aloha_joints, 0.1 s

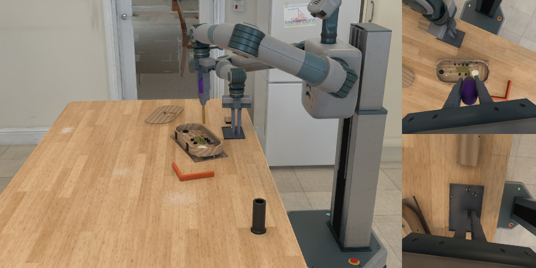R joints 75 33 -84 133 -102 96 -166, 417 -102 775, 0 2 -100, -100 7 0, 11. L joints 117 22 -104 98 -63 83 -79, 570 58 994, -4 -3 -100, -50 87 0, 34. Torso joints 584. Base. Camera 646 1947 1562, -3 -93 -36, -100 4 -1
[2.044, 0.390, -1.821, 1.708, -1.102, 1.447, -1.382, 0.27, 1.302, 0.570, -1.472, 2.329, -1.778, 1.674, -2.906, 0.08, 0.584, 0.000, 0.000, 0.000]

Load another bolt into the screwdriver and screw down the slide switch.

[2.046, 0.391, -1.820, 1.708, -1.101, 1.448, -1.381, 0.19, 1.302, 0.571, -1.472, 2.330, -1.778, 1.673, -2.905, 0.08, 0.584, 0.000, 0.000, 0.000]
